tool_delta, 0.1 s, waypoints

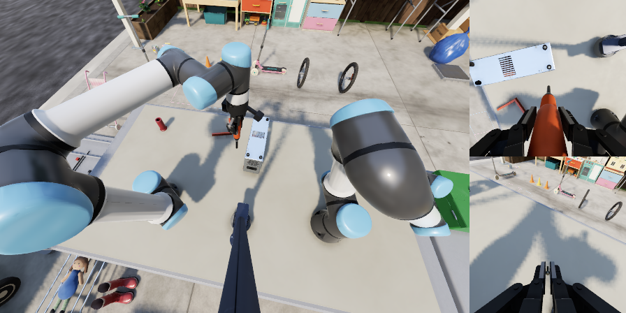R 669 715 374, -14 67 73, 94 -15 32, 6. L 11 501 416, 2 100 0, -43 1 -90, 42. Camera 846, 0 87 49, 100 0 0

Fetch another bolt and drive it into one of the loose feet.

R589465521503485486494 L496501499500499500490
